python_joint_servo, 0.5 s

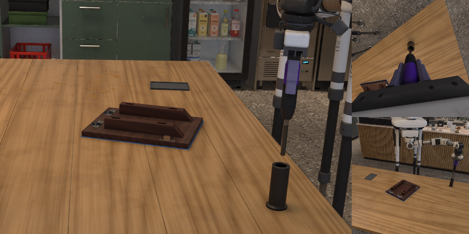R joints -82 100 85 70 82 99 54, 667 446 281, 0 -1 -100, 68 73 -1, 32. Torso joints 659. Base. Camera 1517 1317 591, -52 -80 -31, -85 53 5
arm.servo_j([-1.428, 1.749, 1.476, 1.218, 1.431, 1.724, 0.939])
arm.gripper.move(0.032)
torso.move(0.659)
base.move(0.000, 0.000, 0.000)

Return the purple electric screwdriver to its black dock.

arm.servo_j([-1.436, 1.705, 1.506, 1.244, 1.461, 1.678, 0.931])
arm.gripper.move(0.000)
